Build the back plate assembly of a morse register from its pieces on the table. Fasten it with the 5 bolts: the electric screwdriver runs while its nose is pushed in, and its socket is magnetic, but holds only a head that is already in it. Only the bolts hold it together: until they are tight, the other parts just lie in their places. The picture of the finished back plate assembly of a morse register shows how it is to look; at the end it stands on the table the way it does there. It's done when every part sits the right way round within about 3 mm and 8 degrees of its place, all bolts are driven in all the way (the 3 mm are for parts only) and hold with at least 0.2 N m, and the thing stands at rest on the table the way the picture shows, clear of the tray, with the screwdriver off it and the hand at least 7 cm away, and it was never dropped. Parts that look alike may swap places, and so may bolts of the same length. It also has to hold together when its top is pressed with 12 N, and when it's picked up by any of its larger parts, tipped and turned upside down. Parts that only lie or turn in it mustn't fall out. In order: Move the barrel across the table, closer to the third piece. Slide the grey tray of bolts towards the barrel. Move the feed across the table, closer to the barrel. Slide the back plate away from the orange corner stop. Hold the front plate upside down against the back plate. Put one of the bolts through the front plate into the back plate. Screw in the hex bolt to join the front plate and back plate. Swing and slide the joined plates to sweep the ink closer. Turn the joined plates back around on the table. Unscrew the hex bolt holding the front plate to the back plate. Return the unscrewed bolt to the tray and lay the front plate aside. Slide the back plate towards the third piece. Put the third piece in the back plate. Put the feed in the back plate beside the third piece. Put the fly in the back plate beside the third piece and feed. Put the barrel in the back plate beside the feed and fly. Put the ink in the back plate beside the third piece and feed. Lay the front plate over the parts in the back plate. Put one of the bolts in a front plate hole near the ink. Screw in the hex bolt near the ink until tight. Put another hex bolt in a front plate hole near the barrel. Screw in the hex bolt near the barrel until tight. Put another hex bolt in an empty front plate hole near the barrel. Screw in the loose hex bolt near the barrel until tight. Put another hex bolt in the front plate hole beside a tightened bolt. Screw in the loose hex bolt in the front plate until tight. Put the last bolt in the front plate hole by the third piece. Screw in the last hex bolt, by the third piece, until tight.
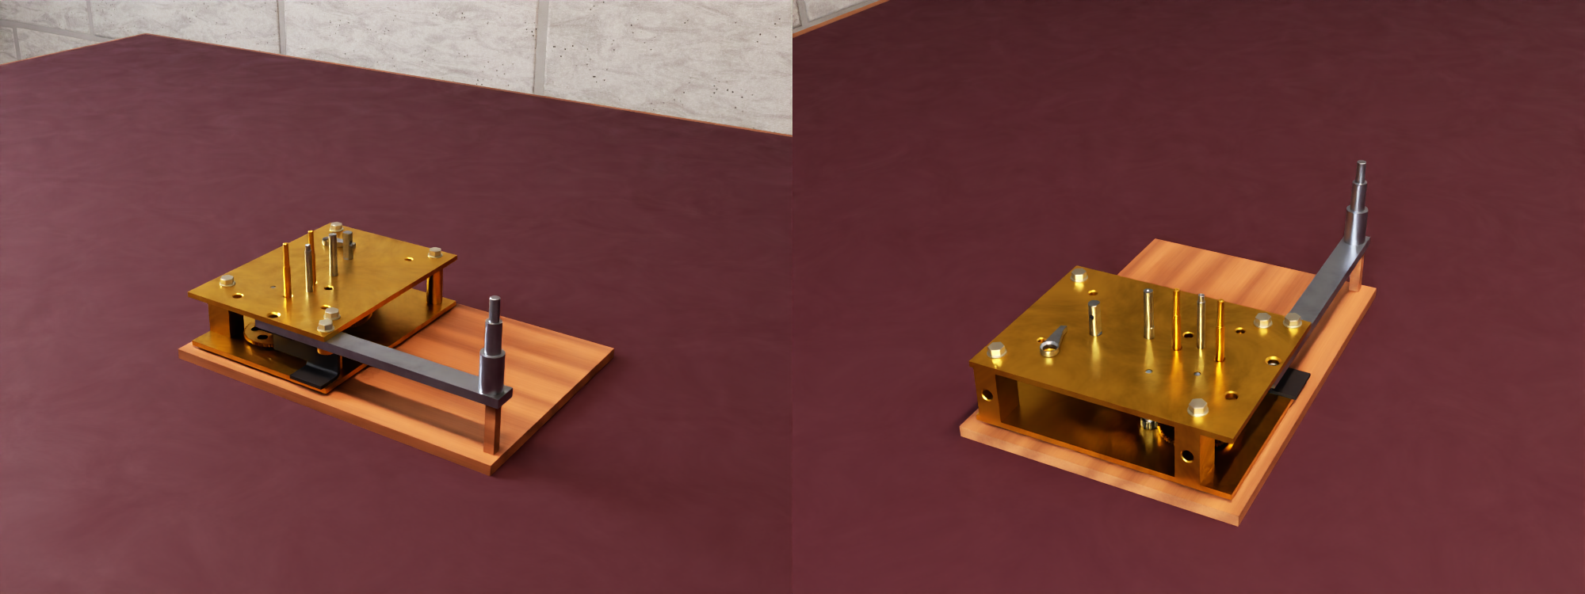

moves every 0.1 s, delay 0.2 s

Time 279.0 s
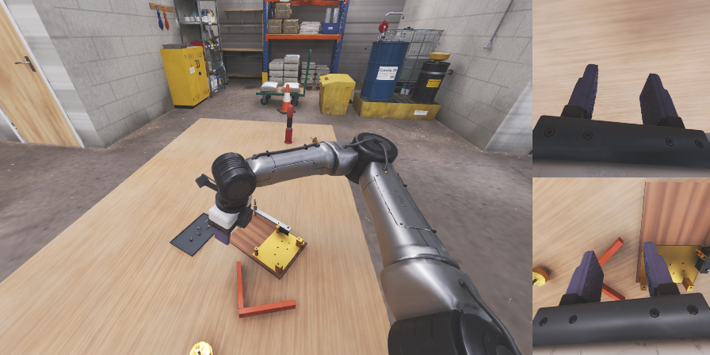C535 R476601339484598512549497587045e562562358 L406605202500600499456499410050e414570121 E436535

R529500544505513507500
R530499544505514507500
R530498543506514507500
R530499544507513506500e527519489
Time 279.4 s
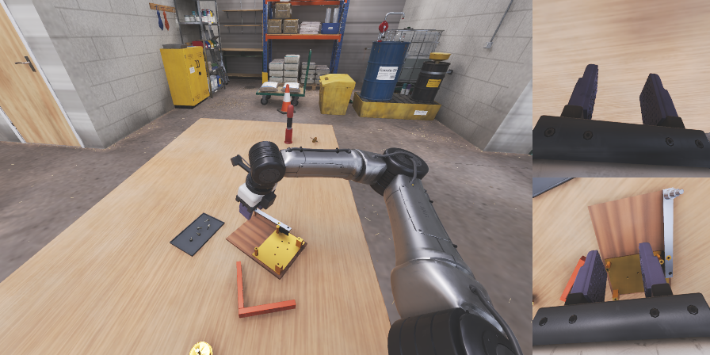C535 R489600358477595522565498576040e580571355 L406605203500600499456499410050e414570122 E436535

R529500544507513505500 Le500498500
R529499544508514504500e519515490
R529498545508514504500 Le500497500
R532501545508513504500e515517490
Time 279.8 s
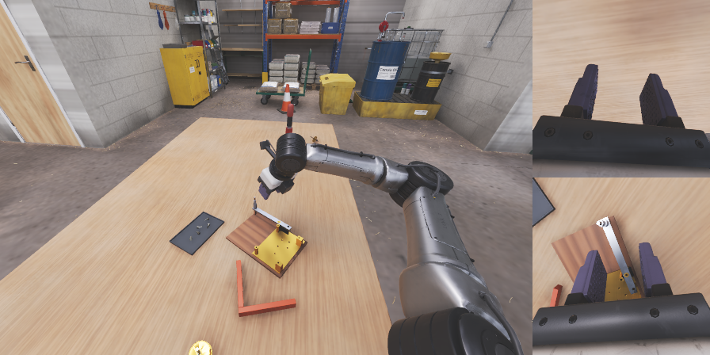C535 R502599377474590536579499561040e593577350 L406605203500600499456499410050e414570122 E436535

R532499544508513504500
R533502544508514504500
R532499544508514504500e509508493
R531500544508513504500
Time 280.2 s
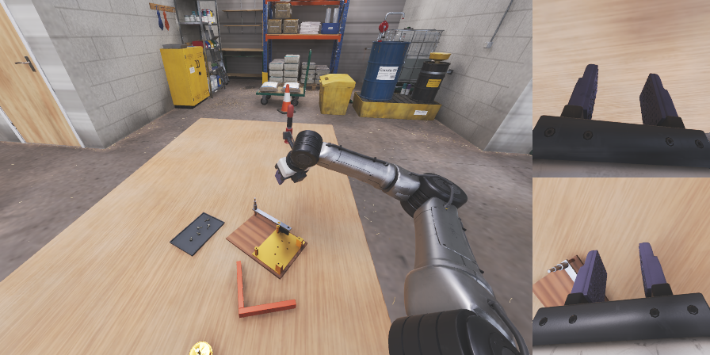C535 R515599396477583550590498544040e600582345 L406605203500600499456499410050e414570122 E436535

R530499544509513503500
R533499543509513502500
R533498542509514501500e500503500
R533497542509514500500
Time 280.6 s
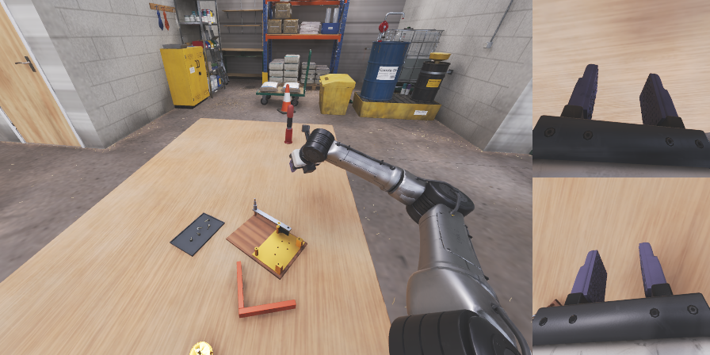C535 R529600415485576563597499525040e603585343 L406605203500600499456499410050e414570122 E436535

R531496543509513500500
R530495544509513500500
R531497544510514500500
R530497544510514499500
